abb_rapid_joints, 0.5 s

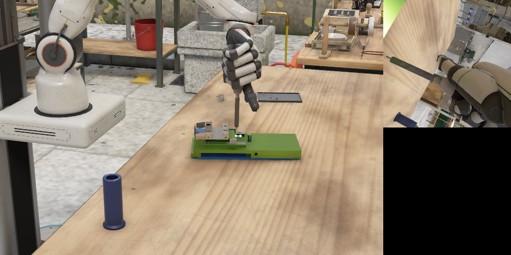R joints -14 22 106 -104 99 17, 563 -140 969, -46 -82 -33, 88 -47 -6, 0, tips 93 135 113, 31 49 91, 8 49 78, -17 49 73, -40 53 82. Torso joints 412. Base. Camera 948 -1615 1415, -27 90 -34, 96 29 0
MoveAbsJ [-14.1,22.5,106.2,-103.9,99.0,17.2], vmax, fine, tool0;
g_MoveTo 0.0;
Set_thumb [93.1,135.0,112.8];
Set_index [31.0,48.8,91.4];
Set_middle [8.0,49.4,78.2];
Set_ring [-16.6,48.9,72.6];
Set_little [-40.2,53.5,81.9];
Set_torso [411.9];
Set_base [0.0,0.0,0.0];

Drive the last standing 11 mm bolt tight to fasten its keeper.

MoveAbsJ [-8.6,23.5,103.5,-92.0,85.8,16.8], vmax, fine, tool0;
Set_thumb [91.0,135.9,112.9];
Set_index [31.6,50.3,87.3];
Set_middle [7.6,52.7,78.5];
Set_ring [-16.9,50.7,70.4];
Set_little [-40.2,54.0,80.7];
Set_base [0.1,0.1,0.0];
